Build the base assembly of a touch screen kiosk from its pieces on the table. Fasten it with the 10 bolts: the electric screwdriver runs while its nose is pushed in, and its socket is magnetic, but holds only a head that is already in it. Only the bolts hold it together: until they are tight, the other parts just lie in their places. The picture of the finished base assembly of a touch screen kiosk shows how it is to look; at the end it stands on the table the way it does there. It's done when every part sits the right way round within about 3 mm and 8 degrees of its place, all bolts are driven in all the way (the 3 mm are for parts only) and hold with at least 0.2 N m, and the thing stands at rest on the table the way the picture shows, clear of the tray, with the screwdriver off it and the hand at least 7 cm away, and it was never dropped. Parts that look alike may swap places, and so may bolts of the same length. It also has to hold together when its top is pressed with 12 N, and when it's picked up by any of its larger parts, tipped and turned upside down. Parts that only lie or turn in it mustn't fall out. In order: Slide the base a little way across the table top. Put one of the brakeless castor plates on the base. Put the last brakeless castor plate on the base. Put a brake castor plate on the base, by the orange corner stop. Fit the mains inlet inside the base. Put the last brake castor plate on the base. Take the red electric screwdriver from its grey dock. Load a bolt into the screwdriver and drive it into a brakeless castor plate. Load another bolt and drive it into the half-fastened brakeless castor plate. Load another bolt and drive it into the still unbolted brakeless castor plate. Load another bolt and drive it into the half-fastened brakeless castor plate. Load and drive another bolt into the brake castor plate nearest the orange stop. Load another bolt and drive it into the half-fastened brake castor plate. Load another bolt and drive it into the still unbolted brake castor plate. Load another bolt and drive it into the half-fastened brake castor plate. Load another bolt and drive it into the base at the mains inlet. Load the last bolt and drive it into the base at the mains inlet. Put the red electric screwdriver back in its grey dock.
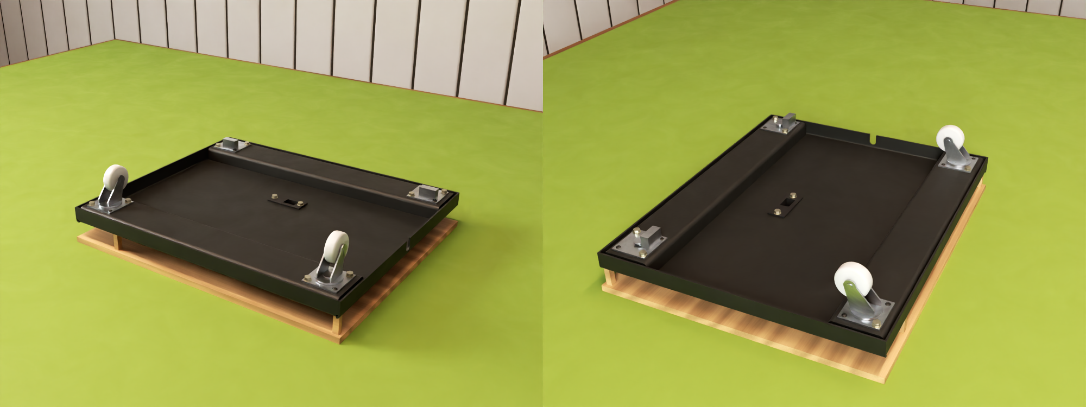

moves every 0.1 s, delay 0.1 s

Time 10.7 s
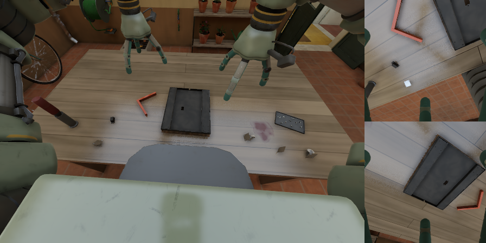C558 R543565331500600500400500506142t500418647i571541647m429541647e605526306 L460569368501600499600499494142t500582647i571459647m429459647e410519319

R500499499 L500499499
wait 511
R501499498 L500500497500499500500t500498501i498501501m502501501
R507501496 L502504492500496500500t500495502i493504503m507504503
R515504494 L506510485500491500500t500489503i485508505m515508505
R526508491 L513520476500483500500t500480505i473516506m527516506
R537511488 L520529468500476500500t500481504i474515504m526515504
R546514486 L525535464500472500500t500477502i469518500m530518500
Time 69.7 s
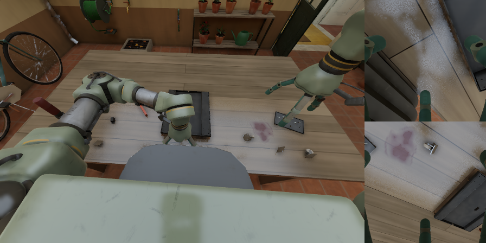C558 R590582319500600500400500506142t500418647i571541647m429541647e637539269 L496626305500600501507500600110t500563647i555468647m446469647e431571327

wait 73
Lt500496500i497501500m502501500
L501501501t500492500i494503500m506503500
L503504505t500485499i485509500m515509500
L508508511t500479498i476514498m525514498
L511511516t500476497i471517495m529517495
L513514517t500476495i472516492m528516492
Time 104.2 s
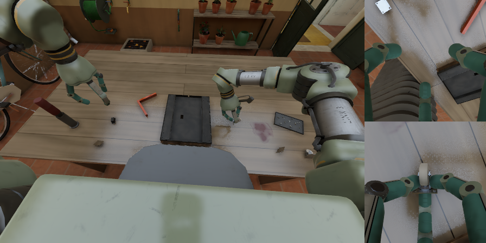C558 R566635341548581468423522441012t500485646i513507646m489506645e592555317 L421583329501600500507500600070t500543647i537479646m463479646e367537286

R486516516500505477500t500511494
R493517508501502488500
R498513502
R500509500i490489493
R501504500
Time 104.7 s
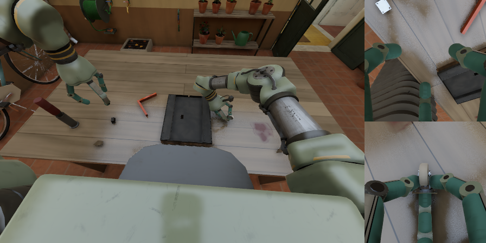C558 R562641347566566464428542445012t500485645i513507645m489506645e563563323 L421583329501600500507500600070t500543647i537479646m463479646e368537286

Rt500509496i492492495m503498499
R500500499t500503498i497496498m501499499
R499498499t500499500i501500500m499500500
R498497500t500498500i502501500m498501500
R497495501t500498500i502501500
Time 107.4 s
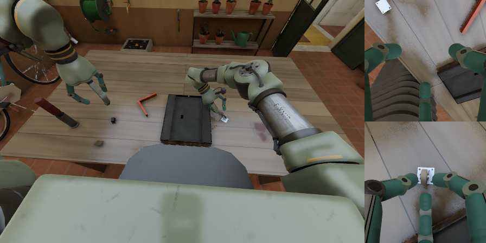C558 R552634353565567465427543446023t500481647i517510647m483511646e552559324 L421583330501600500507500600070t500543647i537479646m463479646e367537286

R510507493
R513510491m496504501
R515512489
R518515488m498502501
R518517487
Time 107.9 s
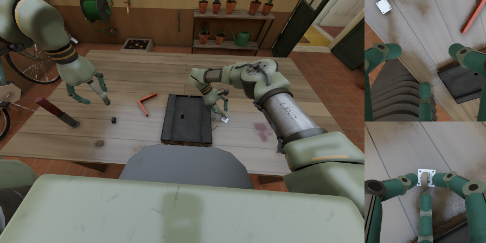C558 R556637351564568466427542446026t500481647i517510647m480513647e558560324 L421583330501600500507500600070t500543647i537479646m463479646e368537286

R515511490m500499500
R512507491t500497500i502501500
R510504492499500499500m501497499
R509502494t500497500i503502500
R507499496t500496500i504503500m498500499
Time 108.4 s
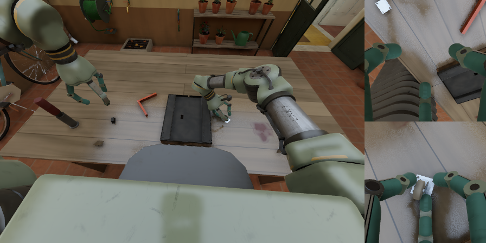C558 R560640348566566465428542445028t500478647i518510647m480512647e561562324 L421583329501600500507500600070t500543647i537479646m463479646e368537286

R505497498t500497500i503502500m499501500
R503495499t500494500i506503500m494504500
R502494499t500498500i503501500m496502500
R501494499t500493500i507504500m493504500
R501495499t500498500i502502500m498501500
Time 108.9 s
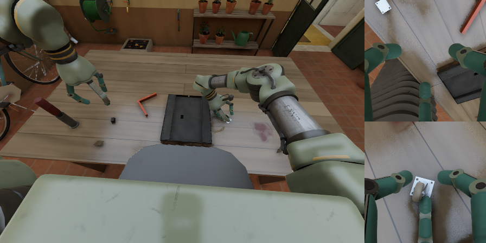C558 R562639347566566464428542445039t500472647i524513647m476514647e562562324 L421583329501600500507500600070t500543647i537479646m463479646e367537286

R501496499t500493500i506504500m495503500
R502496499
hold
hold
R501499499
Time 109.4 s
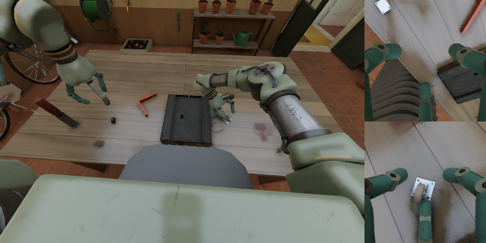C558 R562638347566566464428542445054t500465647i530518647m470517647e563560324 L421583329501600500507500600070t500543647i537479646m463479646e367537286

R500499499
R498498499
R496497500
R493495502
R491493504
R489492504
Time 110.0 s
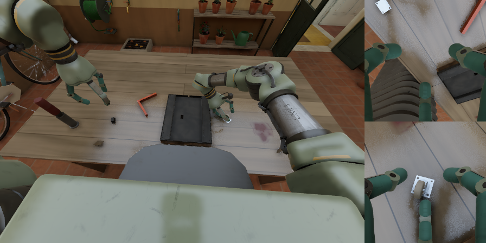C558 R560637348566566464428542445054t500465647i530518647m470518647e562560324 L421583329501600500507500600070t500543647i537479646m463479646e367537286

R488491504
R488490505
R487490506501500500500
R488490507
R487491506
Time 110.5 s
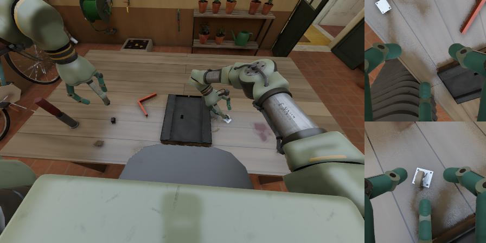C558 R555634351566566464428543445052t500465647i530518647m472515647e556559324 L421583329501600500507500600070t500543647i537479646m463479646e367537286

R487492505m496504500
R489494503
Rm495504500
Rm494505501
hold
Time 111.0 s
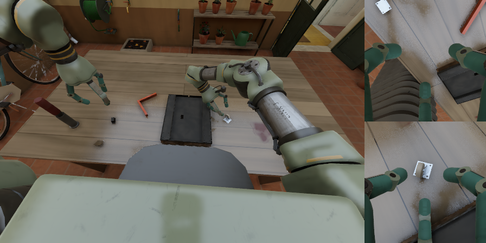C558 R552631353566566465428543446052t500465647i530518647m472515646e551558325 L421583330501600500507500600070t500543647i537479646m463479646e368537286

Rm494506501
Rm494506501
Rm493506500
hold
hold
hold
Rm492506501
hold
hold
Rm492506501
Rm492507501
hold
Rm492507501
hold
Rm491506500
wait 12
Rm491507501
hold
hold
hold
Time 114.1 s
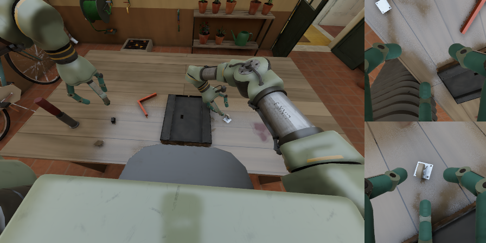C558 R552631353566567465428543446054t500465647i530518647m470517647e551558325 L421583330501600500507500600070t500543647i537479646m463479646e367537286

Rm491506500
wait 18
R499501498499499501500t500501500i499499500m492506500
R501500498499497504500
R504499496499495509500t500503500i497498500m497502501
R509497494498489517500t500505499i494496498m505498499
R514496491498484525500t500511496i486492495m516492495
R518493491499479531500t500519493i477487489m527485489
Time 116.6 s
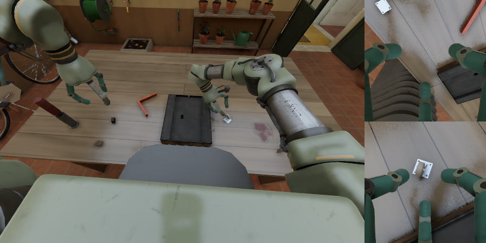C558 R554631352558576470428530437043t500471646i524514645m473516646e564554324 L421583329501600500507500600070t500543647i537479646m463479646e368537285

R520493490501476535500t500521491i475486487m527484486e588493479
R520493490504473535500t500517493i481489489m520488489
R520495490506472535500t500508498i492495497m508495497
R519499490507471532500t500485508i517511510m484511510
R518504490508472530500t500484508m484511510
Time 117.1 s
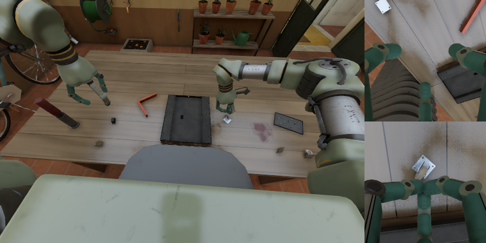C558 R559631349527595487446504416000t500490639i506502637m494502637e593552316 L421583329501600500507500600070t500543647i537479646m463479646e367538286

R515506492508477523500t500487505i515510508
R512507493507484517500
R507504496505491510500
R504502498502496505500
R501500499t500499500
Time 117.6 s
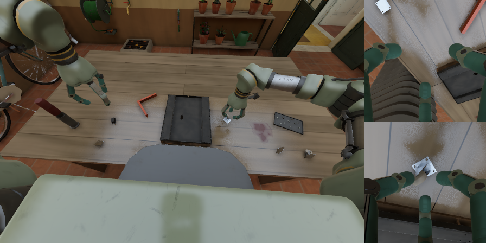C558 R564633347501600500471500404034t500475646i522513646m478513646e615558301 L420583330501600500507500600070t500543647i537479646m463479646e367538286

Rt500499501
hold
hold
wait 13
R500501499
R500505499
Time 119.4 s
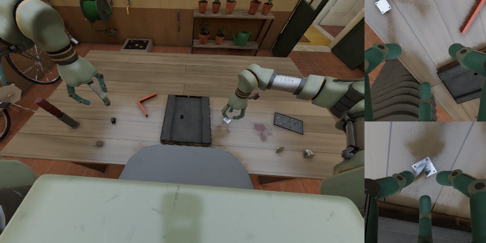C558 R564633347500600500471500404035t500474647i522513646m478513646e615558301 L420583330501600500507500600070t500543647i537479646m463479646e367538286

R501510499
R501515499
R501517499
R501518499
R501514498
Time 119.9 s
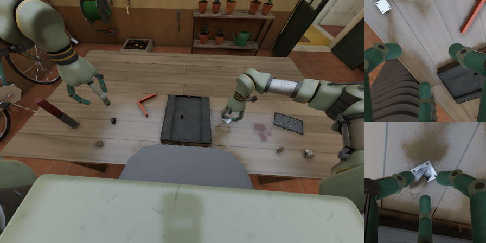C558 R564639347500600500471500404035t500474647i522513646m478513646e614560301 L420583330501600500507500600070t500543647i537479646m463479646e367538286

R501509499
R501505498
hold
hold
hold
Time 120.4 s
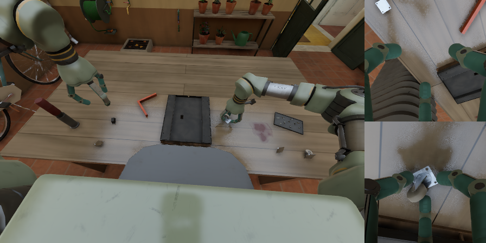C558 R564643347500600500471500404035t500474647i522513646m478513646e614563301 L420583330501600500507500600070t500543647i537479646m463479646e367538286

Rt500506500i496498500m504498500
hold
Rt500506500i496498500m504498500
Rt500501500i499500500m501500500
Rt500504498i495497498m505497498
Rt500507497i492495496m508495496
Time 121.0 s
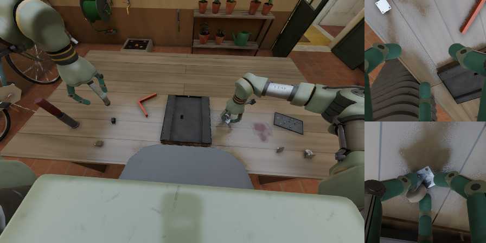C558 R564643347500600500471500404026t500480647i518511646m482511646e614563301 L420583330501600500507500600070t500543647i537479646m463479646e367538286

Rt500505498i494496498m506496498
Rt500504499i495497498m505497498
hold
Rt500505499i497499499m505496498
Rt500505498
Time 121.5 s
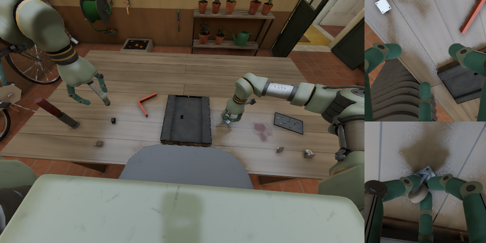C558 R564643347500600500471500404013t500484646i510506643m487509645e614563301 L420583330501600500507500600070t500543647i537479646m463479646e367538286

Ri498499500m504495498
R500498499t500505498m505494498
R500496499
R500492499
R501484499
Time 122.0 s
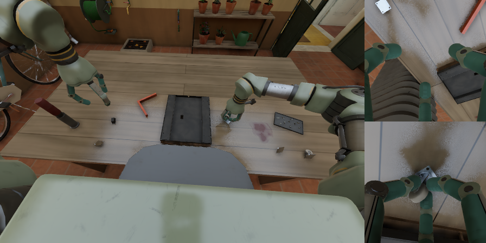C558 R564642347500600500471500404012t500485646i509505643m487509646e614563301 L420583330501600500507500600070t500543647i537479646m463479646e367538286

R502478499m504493497
R502476499
R501479499
hold
R500493499
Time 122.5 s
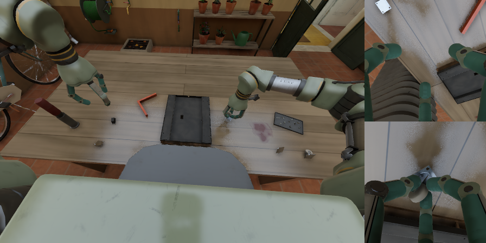C558 R565634347500600500471500404012t500485646i509505643m487509646e615558301 L420583330501600500507500600070t500543647i537479646m463479646e367538286

hold
hold
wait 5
Rm504493496
hold
hold
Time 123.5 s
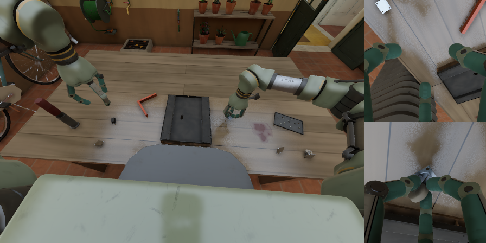C558 R565634347500600500471500404012t500485646i509505643m487509646e615558301 L420583330501600500507500600070t500543647i537479646m463479646e367538286

Rm504493497
hold
hold
hold
hold
